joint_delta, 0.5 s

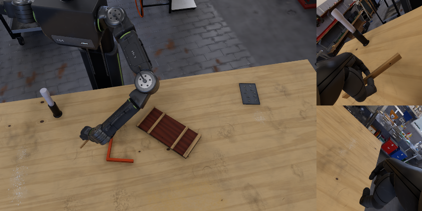R joints 105 111 -109 125 82 -51 1, 373 -420 251, 0 1 -100, 97 26 0, 12, tips 14 22 90, 14 56 92, 5 36 62, -8 34 55, -18 33 50. L joints 65 40 -97 80 121 -57 -92, 448 121 56, -4 -8 -100, 39 92 -9, 0, tips 15 -32 90, 16 -45 91, 5 -38 54, -8 -36 48, -18 -35 44. Torso joints 770. Base. Camera 952 530 1200, -54 -8 -84, -16 99 1

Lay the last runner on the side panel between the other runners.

R500499500500500499500500t500500500i501501500m500500500r500500500l500500500 L494547517497511469465500t501497499i500504498m500501500l501501500 B500500500
